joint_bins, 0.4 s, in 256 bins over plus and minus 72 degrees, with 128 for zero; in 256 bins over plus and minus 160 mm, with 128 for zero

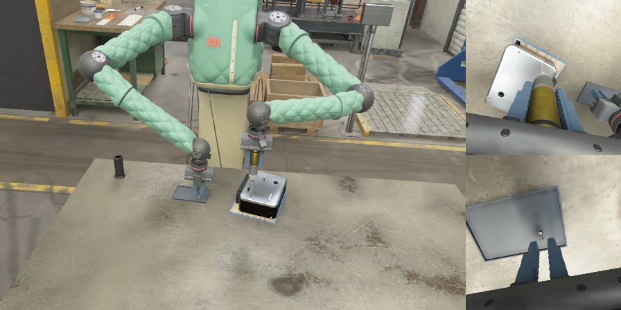R joints 85 27 -122 103 -105 58 -94, 673 -46 37, 0 1 -100, 7 100 1, 14. L joints 66 43 -73 107 72 -94 60, 745 167 238, 0 0 -100, -1 -100 0, 33. Torso joints 800. Base. Camera 2036 102 1041, -86 -1 -51, -4 100 5

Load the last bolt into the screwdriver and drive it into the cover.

128 128 128 128 128 128 128 33 127 128 128 128 127 129 128 0 128 128 128 128
